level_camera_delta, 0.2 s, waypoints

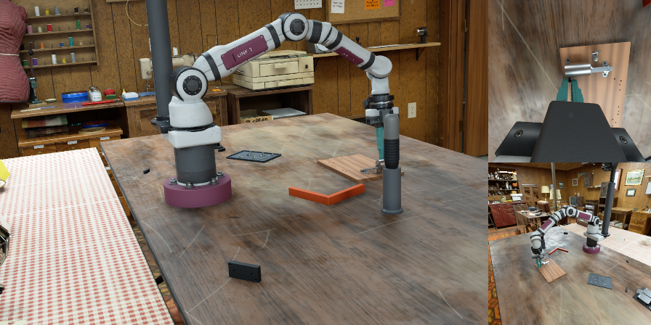R 359 416 1566, 2 99 -15, -99 0 -16, 6. Camera 450, -2 25 97, 100 7 0

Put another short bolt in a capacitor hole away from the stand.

R500499498500500500497
